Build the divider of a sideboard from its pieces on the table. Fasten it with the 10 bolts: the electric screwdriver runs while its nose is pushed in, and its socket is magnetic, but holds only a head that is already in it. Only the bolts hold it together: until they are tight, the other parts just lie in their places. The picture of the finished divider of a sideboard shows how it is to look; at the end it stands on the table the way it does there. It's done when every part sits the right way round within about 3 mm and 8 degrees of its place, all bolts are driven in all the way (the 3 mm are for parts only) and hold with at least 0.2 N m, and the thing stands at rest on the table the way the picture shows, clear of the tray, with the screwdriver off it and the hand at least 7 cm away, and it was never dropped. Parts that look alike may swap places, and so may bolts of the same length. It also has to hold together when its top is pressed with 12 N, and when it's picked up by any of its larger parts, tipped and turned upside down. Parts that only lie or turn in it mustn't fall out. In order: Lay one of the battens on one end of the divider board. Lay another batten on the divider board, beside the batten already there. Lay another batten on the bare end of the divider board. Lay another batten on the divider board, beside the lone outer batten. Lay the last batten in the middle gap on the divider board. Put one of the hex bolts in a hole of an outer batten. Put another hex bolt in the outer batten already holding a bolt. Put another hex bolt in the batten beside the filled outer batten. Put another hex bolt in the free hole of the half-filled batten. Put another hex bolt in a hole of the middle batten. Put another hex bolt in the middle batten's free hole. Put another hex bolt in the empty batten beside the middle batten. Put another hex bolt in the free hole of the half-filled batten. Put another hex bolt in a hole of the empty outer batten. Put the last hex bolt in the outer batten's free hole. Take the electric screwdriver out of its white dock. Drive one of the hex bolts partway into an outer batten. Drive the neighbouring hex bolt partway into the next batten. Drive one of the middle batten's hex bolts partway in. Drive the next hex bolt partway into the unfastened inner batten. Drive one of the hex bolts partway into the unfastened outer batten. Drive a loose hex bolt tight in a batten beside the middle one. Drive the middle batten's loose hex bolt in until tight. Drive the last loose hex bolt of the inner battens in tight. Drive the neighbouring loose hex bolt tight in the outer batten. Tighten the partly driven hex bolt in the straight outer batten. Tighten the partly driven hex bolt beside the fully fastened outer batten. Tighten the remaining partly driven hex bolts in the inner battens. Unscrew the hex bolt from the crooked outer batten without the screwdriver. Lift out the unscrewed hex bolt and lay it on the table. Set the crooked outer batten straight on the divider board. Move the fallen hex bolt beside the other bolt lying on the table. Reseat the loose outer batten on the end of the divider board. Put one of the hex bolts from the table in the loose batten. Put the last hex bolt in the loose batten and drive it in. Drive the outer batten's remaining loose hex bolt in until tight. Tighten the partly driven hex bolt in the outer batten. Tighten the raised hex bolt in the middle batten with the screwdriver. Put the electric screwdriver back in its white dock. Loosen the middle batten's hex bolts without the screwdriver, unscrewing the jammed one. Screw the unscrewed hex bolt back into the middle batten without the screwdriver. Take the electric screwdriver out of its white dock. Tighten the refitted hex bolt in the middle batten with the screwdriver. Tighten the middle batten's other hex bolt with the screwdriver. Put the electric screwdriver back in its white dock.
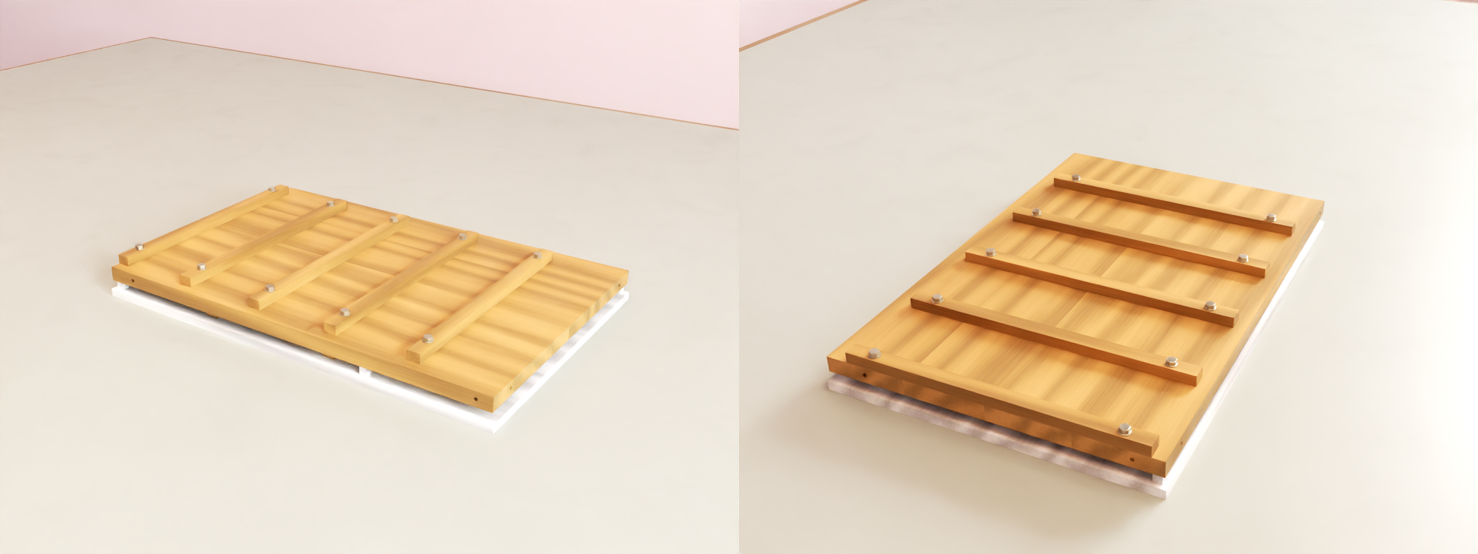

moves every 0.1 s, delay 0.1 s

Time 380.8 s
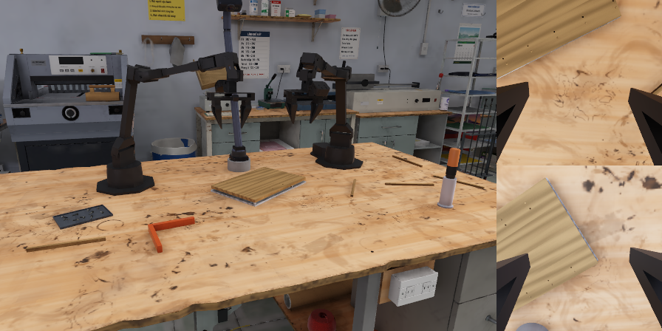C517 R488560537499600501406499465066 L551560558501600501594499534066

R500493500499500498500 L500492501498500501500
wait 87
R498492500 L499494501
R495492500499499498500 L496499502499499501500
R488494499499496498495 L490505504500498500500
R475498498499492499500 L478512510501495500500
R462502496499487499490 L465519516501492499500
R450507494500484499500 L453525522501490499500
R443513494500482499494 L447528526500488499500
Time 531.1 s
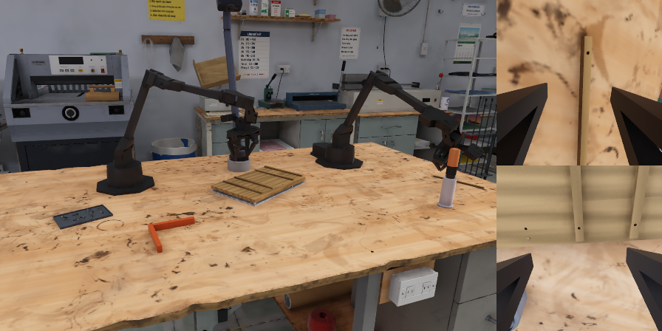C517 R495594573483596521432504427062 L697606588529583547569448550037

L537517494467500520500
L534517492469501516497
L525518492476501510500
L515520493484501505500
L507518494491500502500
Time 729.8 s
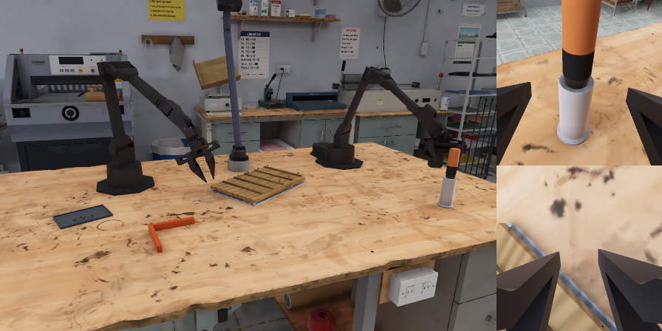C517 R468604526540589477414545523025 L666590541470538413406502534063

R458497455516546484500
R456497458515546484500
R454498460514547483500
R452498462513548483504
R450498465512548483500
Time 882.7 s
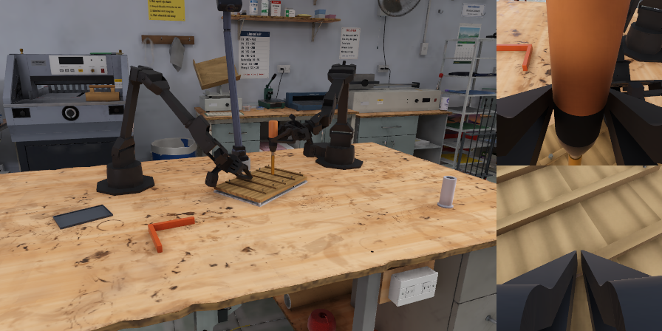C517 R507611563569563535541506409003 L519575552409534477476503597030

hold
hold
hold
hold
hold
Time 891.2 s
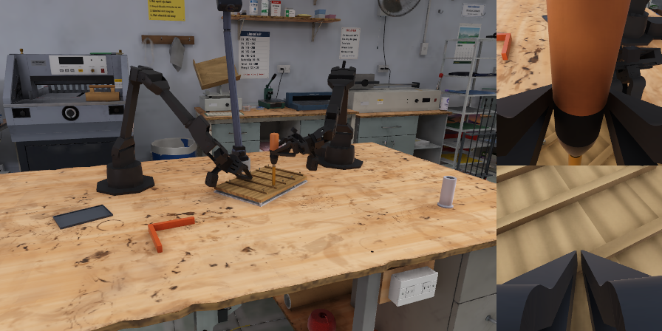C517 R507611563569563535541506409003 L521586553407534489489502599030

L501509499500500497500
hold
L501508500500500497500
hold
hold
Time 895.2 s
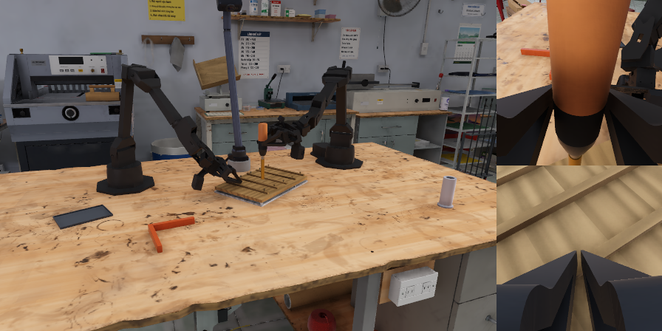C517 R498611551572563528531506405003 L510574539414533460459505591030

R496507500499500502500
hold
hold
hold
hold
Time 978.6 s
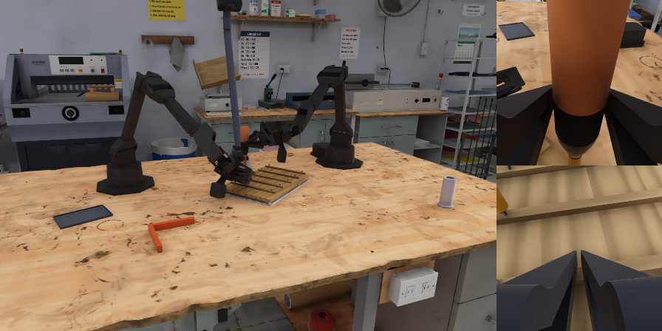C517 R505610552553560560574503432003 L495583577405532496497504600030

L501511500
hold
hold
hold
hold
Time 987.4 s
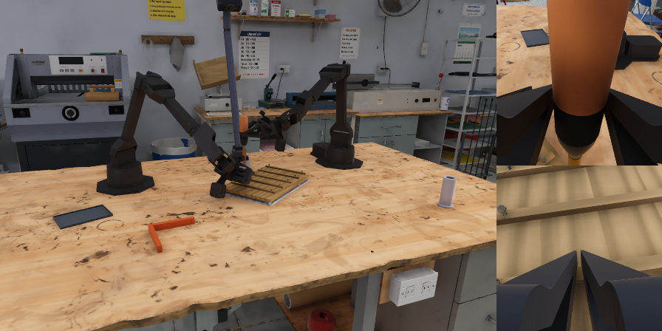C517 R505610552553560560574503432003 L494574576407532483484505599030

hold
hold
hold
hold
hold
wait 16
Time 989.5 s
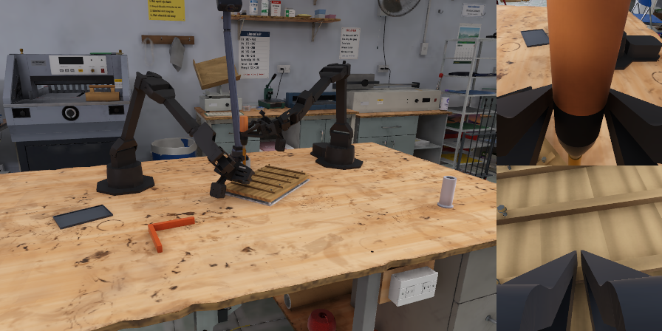C517 R505610552553560560574503432003 L494574576407532483484505599030

hold
hold
hold
hold
hold
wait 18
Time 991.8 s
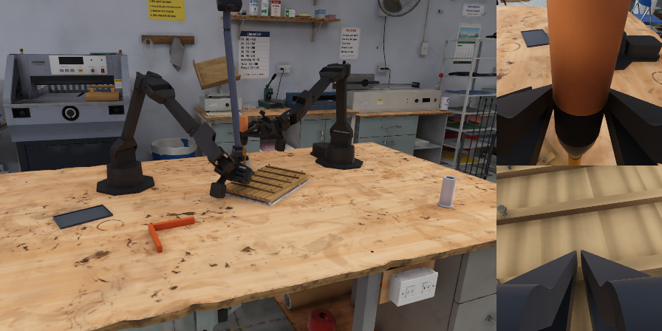C517 R505610552553560560574503432003 L494574576407532483484505599030

hold
hold
hold
hold
hold
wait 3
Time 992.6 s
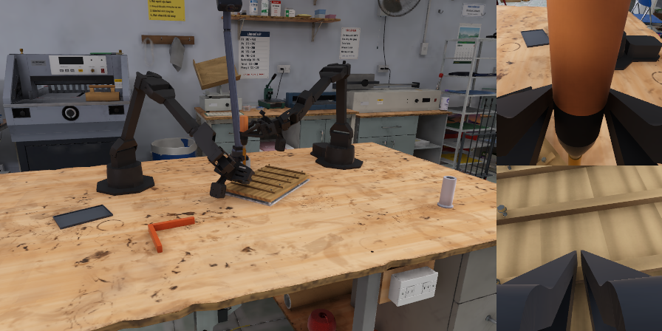C517 R505610552553560560574503432003 L494574576407532483484505599030

hold
hold
hold
L500485500
L500495500499500503500
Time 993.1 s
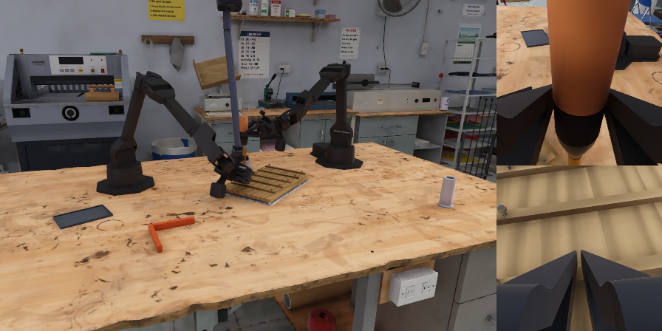C517 R505610552553560560574503432003 L494573576407532483484505599030

L501504500500501502500
L502511500
L502513499500502501500
L500506498500504502500
L499501499500505503500
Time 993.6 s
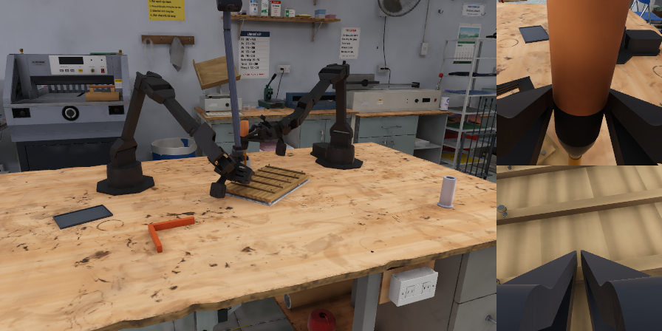C517 R505610552553560560574503432003 L495578576407532485486505599030

L499497499499505503500
L498494498499504503500
L498491498498503502500
hold
hold
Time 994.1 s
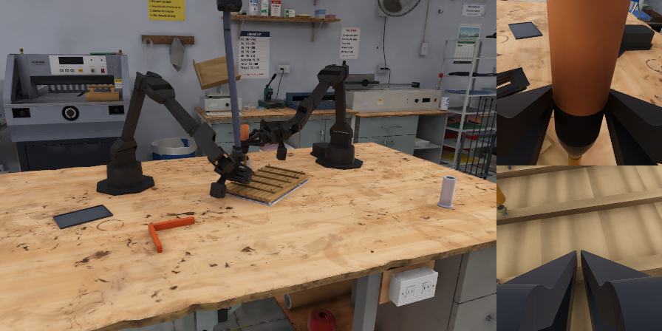C517 R505610552553560560574503432003 L495582577406532491491504600030

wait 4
L497489497498501503500
L497491497498502503500
L497494497498504503500
L498495497498504503500
L498494497498504502500
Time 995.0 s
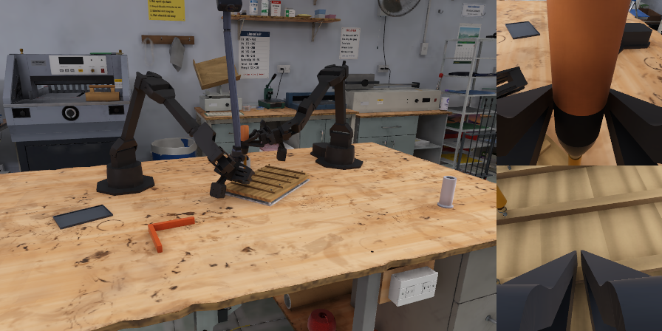C517 R505610552553560560574503432003 L495583577406532493494504600030

L498496497499503502500
L499501498500502500500
L500505499501500499500
L501508499501500498500
L501510499501499497500
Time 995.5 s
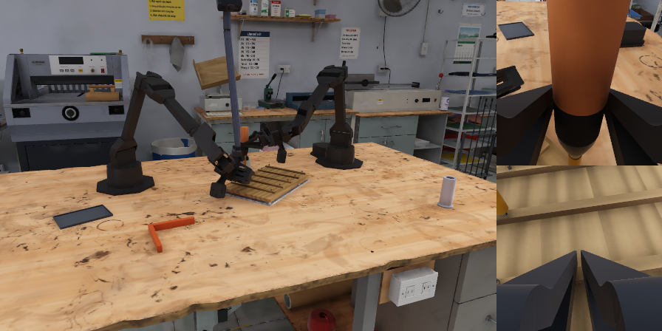C517 R505610552553560560574503432003 L495584577405532496497504600030

L502510499
hold
hold
L502508499
hold
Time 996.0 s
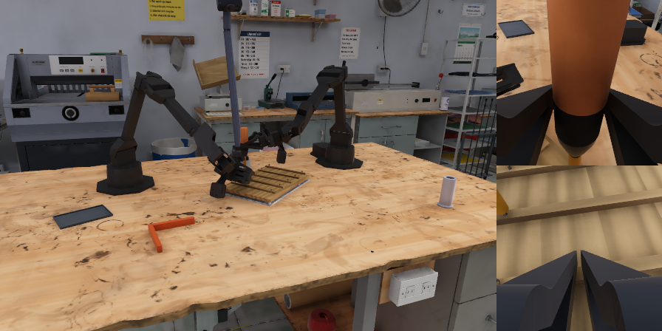C517 R505610552553560560574503432003 L495584577406533496497504600030

hold
hold
hold
L503509499
L503511499502500497500
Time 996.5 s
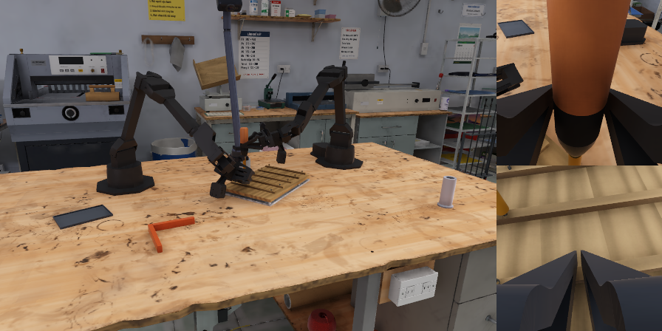C517 R505610552553560560574503432003 L495585577406533496497504600030

hold
hold
hold
L503510499502499498500
hold
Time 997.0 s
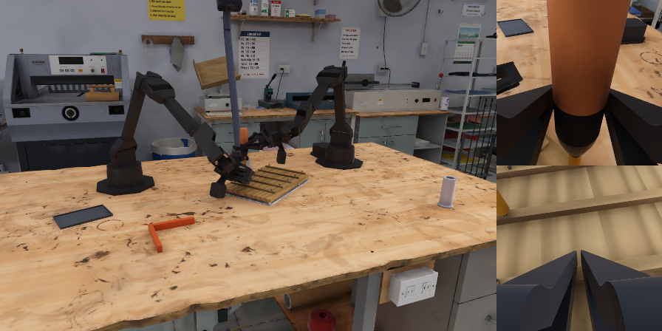C517 R505610552553560560574503432003 L495585577406533496497504600030

hold
hold
hold
hold
L503510500
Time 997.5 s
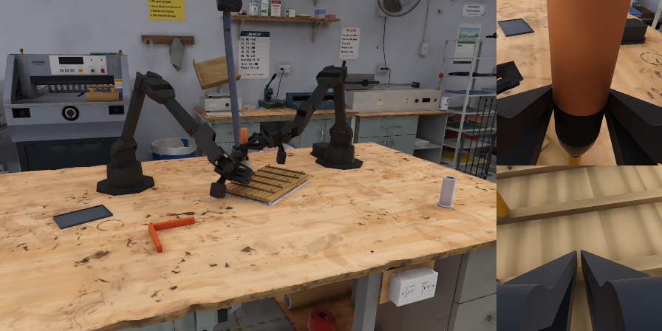C517 R505610552553560560574503432003 L495585577406533496497504600030

hold
hold
L503510500
hold
hold
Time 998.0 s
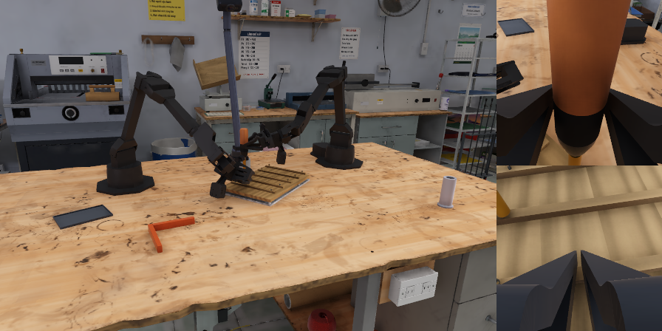C517 R505610552553560560574503432003 L495585577406533496497504600030

L503510500
hold
L504510501
hold
L504510501
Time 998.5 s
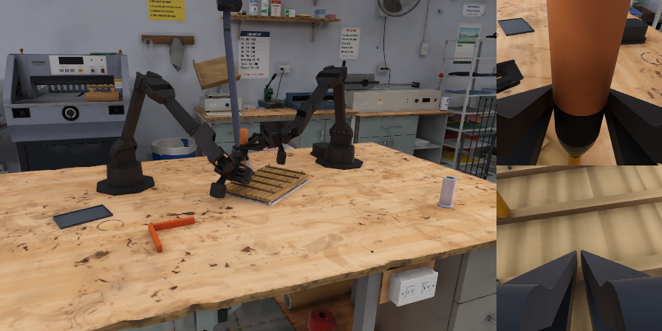C517 R505610552553560560574503432003 L495586577406533496497504600030

hold
hold
hold
hold
L503510500
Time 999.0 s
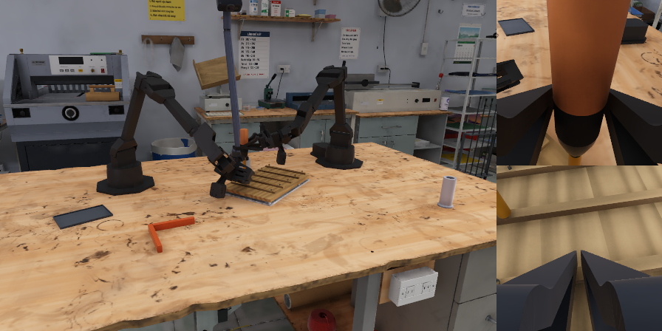C517 R505610552553560560574503432003 L495586577406533496497504600030

hold
hold
L503510500
hold
hold
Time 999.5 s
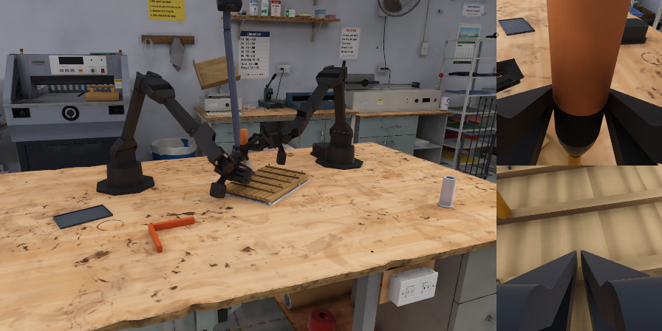C517 R505610552553560560574503432003 L495586577406533496496503600030

hold
L503511501
hold
hold
hold
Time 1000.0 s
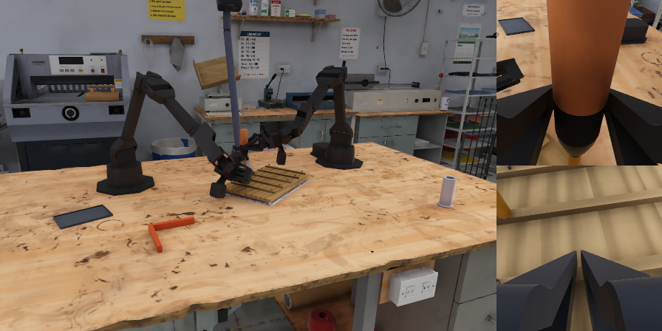C517 R505610552553560560574503432003 L495586577406533496496503600030

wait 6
L502506501500500498500
L501491501498500501500
L499479501497500504500
L499475501497499504500
L498474501
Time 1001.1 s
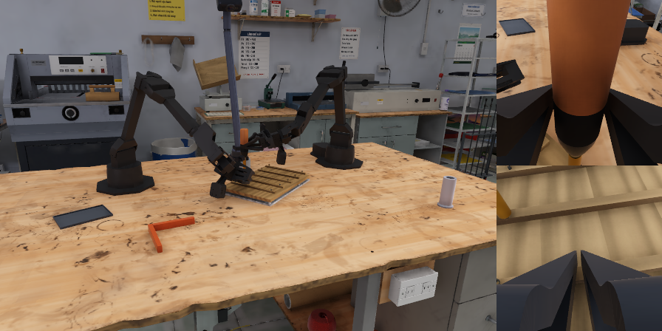C517 R505610552553560560574503432003 L495585577405532495496503600030

L498468500496499504500
L498460499495499504500
L500451500
L504447504497497505500
L512452516496496504500
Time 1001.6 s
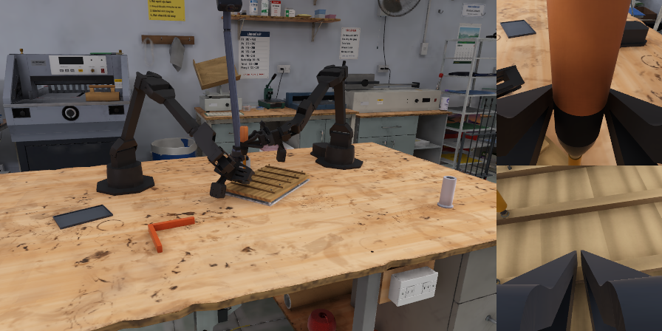C517 R505610552553560560574503432003 L495582577406533494495503600030

L518460528497496504500
L521470536498496503500
L519476533498496504500
L514480523
hold
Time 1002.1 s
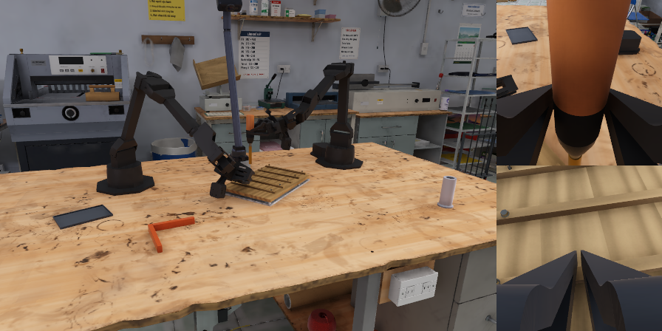C517 R505610552553560560574503432003 L501574586406532489490504599030

L504484505
hold
hold
hold
hold
hold
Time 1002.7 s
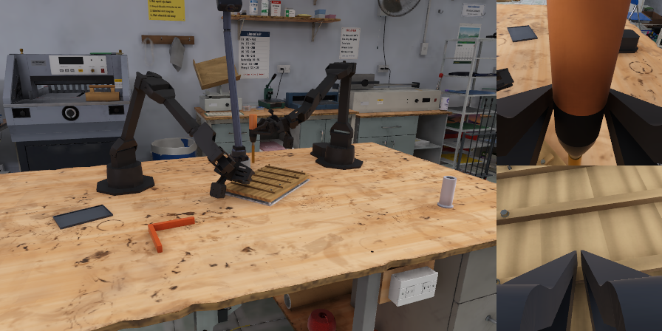C517 R505610552553560560574503432003 L503574589406532488488504599030

hold
hold
hold
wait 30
L500489500498500503500
L500498499499500502500
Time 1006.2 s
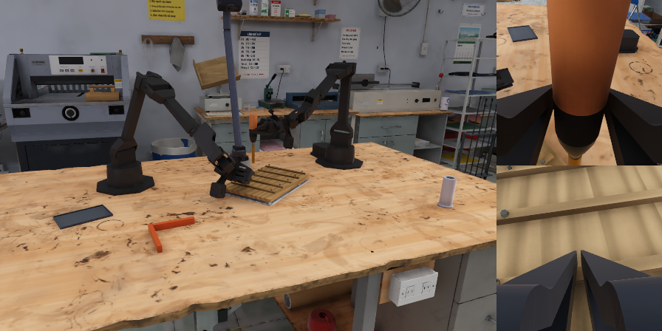C517 R505610552553560560574503432003 L503574589406532488488504599030

L500506500500501502500
L500513500
L500512499501503502500
L499506498500505502500
L499501498500505502500
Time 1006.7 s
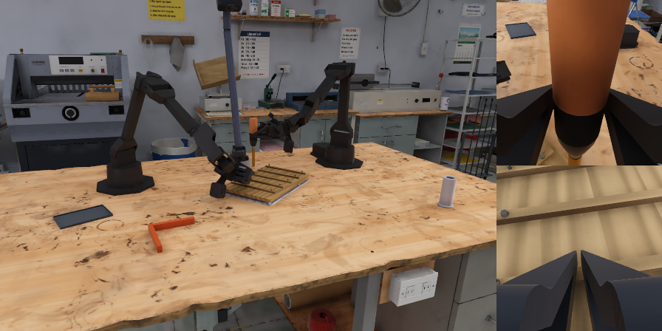C517 R505610552553560560574503432003 L503578589406532489490505599030

L499497498499505502500
L498493498
L497491498
hold
hold
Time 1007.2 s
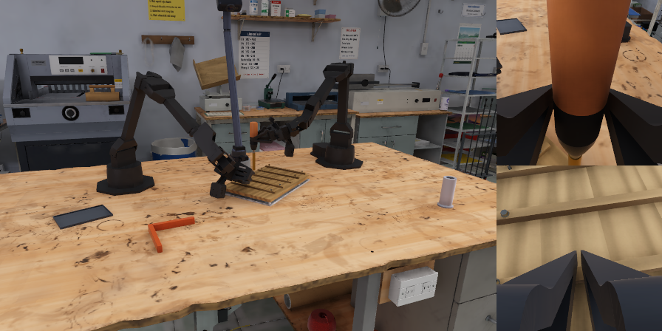C517 R505610552553560560574503432003 L504581590406532495496504600030

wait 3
L497490497498501503500
L497491497498502503500
L497493497498503503500
L498496497498504502500
L498497497498504502500
L498496497498504502500
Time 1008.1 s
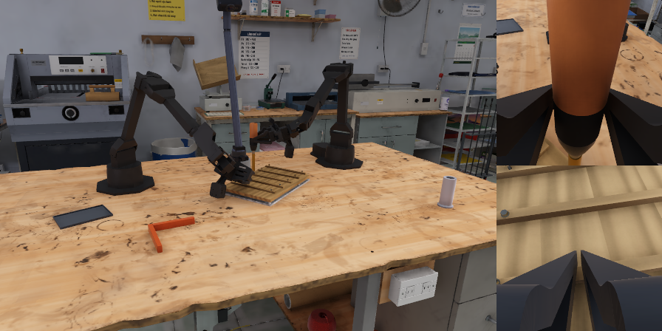C517 R505610552553560560574503432003 L504583590405532497498504600030

L498498498499503502500
L499503499500502500500
L500507500500501498500
L500510501500501497500
L501511501
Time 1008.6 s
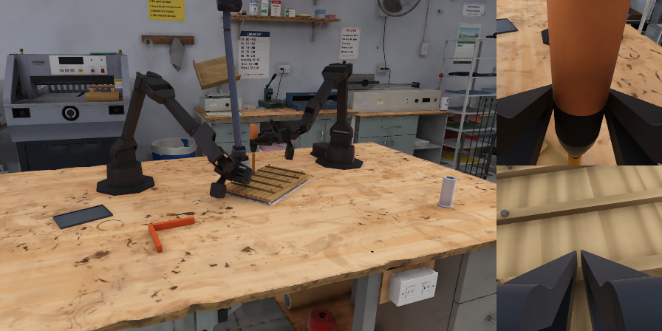C517 R505610552553560560574503432003 L504584589405532500501503600030

L501509500500500497500
hold
hold
hold
hold
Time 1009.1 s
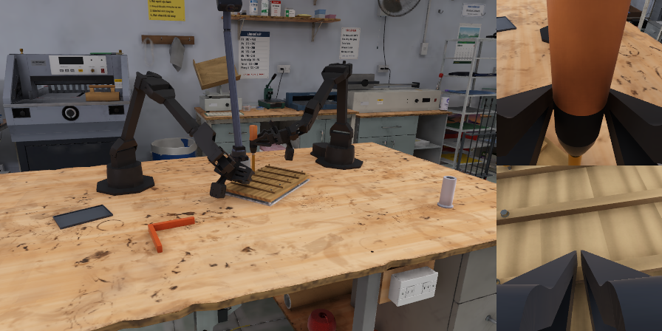C517 R505610552553560560574503432003 L504585590405532501502503600030

hold
hold
L502509499
L502510500
L502511500
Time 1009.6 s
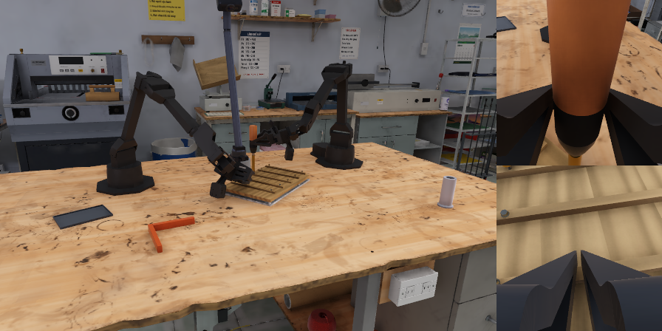C517 R505610552553560560574503432003 L504585590405533501502503600030

hold
hold
hold
hold
L503510501
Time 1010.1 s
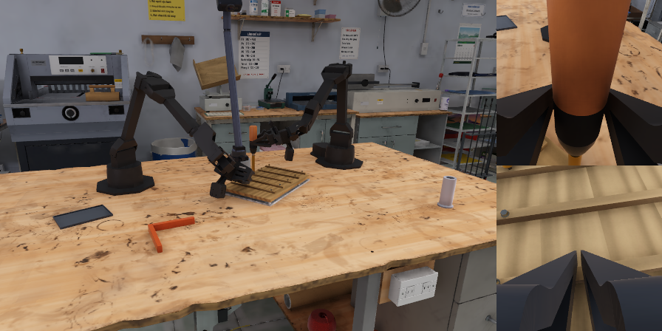C517 R505610552553560560574503432003 L504585590405533501501503600030

hold
L502510500
hold
hold
hold
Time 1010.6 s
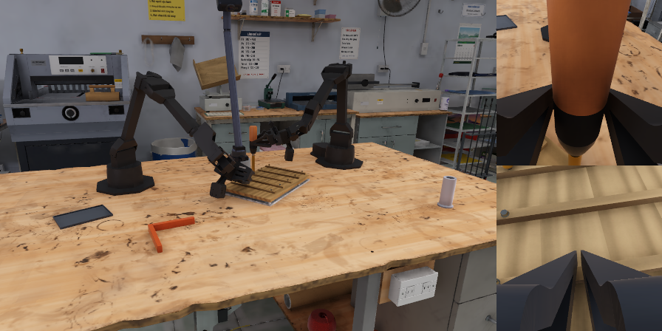C517 R505610552553560560574503432003 L504585590405533500501503600030

L502510501
hold
hold
L503510501
hold
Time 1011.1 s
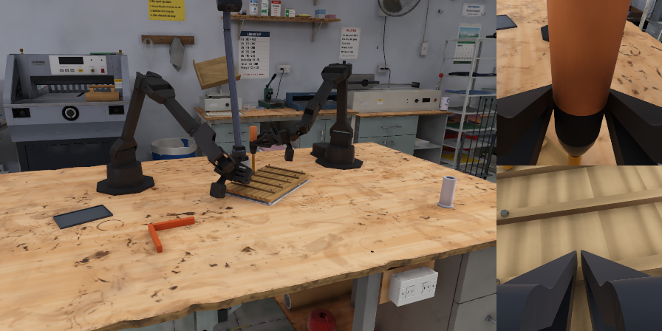C517 R505610552553560560574503432003 L504585590405533500501502600030

hold
hold
hold
L503510501
hold
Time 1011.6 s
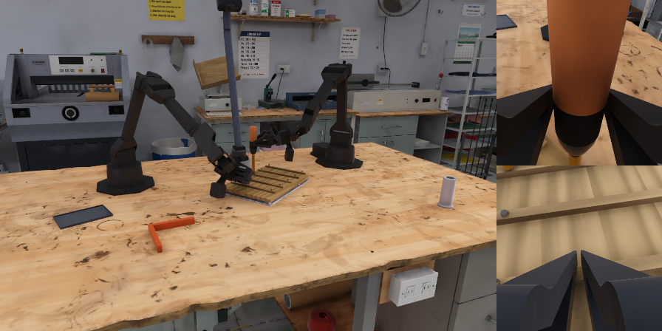C517 R505610552553560560574503432003 L504585590405533501501503600030

hold
hold
L503510501
hold
hold
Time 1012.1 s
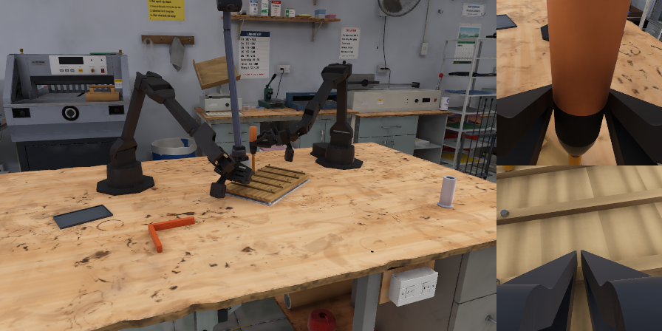C517 R505610552553560560574503432003 L504586590405533500501503600030

hold
L503510500
hold
L502510500
hold
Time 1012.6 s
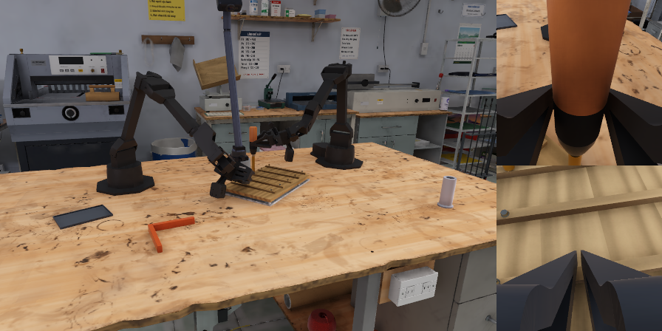C517 R505610552553560560574503432003 L504586590405533500501502600030

hold
hold
hold
hold
hold
